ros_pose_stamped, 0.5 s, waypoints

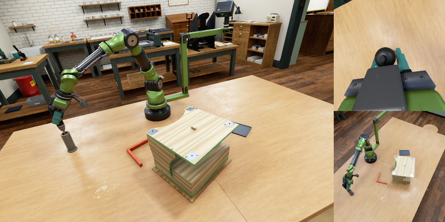R 121 -513 952, -9 -53 -84, -98 19 -1, 36. Camera 957 -238 1350, -83 26 -50, 35 93 -9
pose: {position: {x: 0.1214, y: -0.5125, z: 0.9518}, orientation: {x: 0.610, y: -0.741, z: 0.184, w: 0.212}}
gripper: {position: 0.0361}

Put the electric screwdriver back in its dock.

pose: {position: {x: 0.1215, y: -0.5110, z: 0.9243}, orientation: {x: 0.611, y: -0.740, z: 0.184, w: 0.212}}
gripper: {position: 0.0261}
